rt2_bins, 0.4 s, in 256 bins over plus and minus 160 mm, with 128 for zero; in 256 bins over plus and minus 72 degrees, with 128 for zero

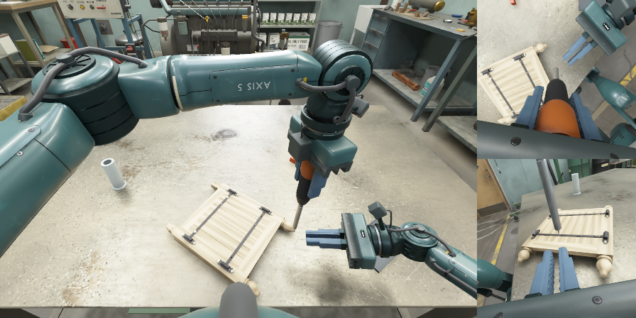R 381 -172 103, 17 95 -25, 98 -18 0, 8. L 397 -130 276, 0 -2 -100, -94 -33 0, 37. Base. Head 0 41. Camera 114 0 582, 75 0 -66, 0 -100 0

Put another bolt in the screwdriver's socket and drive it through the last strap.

0 143 69 123 85 124 128 234 176 165 120 128 128 128 192 128 128 128 128 128
